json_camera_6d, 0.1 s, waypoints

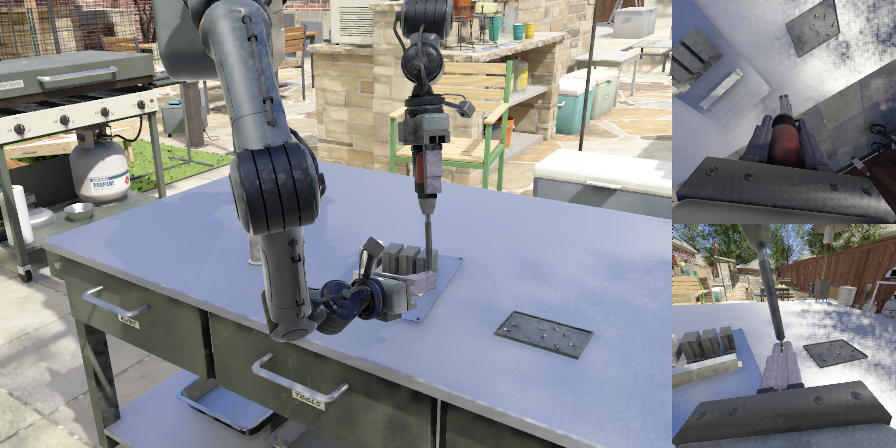R 162 101 1119, 79 -15 59, 60 7 -80, 2. L 161 -66 1105, 5 99 11, 26 9 -96, 34. Base. Camera 601, -3 -93 -36
{"right": {"position": [0.162, 0.101, 1.119], "rotation": [-0.079, -0.987, -0.142, 0.602, 0.067, -0.796], "gripper": 0.002}, "left": {"position": [0.161, -0.066, 1.105], "rotation": [0.964, -0.081, 0.252, 0.259, 0.095, -0.961], "gripper": 0.034}, "base": [0.000, 0.000, 0.000]}

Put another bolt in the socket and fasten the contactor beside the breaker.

{"right": {"position": [0.162, 0.099, 1.118], "rotation": [-0.029, -0.994, -0.105, 0.605, 0.066, -0.793], "gripper": 0.000}, "left": {"position": [0.161, -0.066, 1.105], "rotation": [0.961, -0.081, 0.263, 0.271, 0.098, -0.958], "gripper": 0.010}, "base": [0.000, 0.000, 0.001]}
